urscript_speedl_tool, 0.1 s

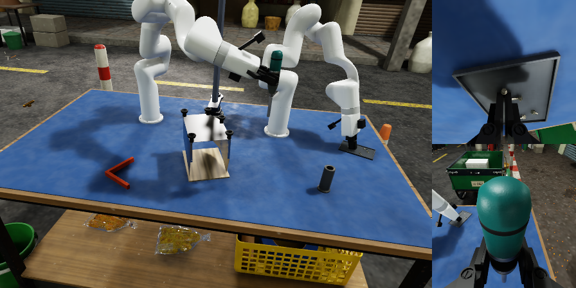R 179 287 867, 93 34 -15, -16 0 -99, 34. L 654 674 1116, 24 94 -24, 72 0 70, 2. Camera 705, 2 53 85, 100 -4 0

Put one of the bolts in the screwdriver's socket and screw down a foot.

speedl(in_tool([0.000, 0.000, 0.000, 0.00, 0.00, 0.00]), a=5) # right
rq_move(185) # right
speedl(in_tool([-0.004, 0.001, -0.003, 0.00, 0.00, 0.00]), a=5) # left
rq_move(255) # left
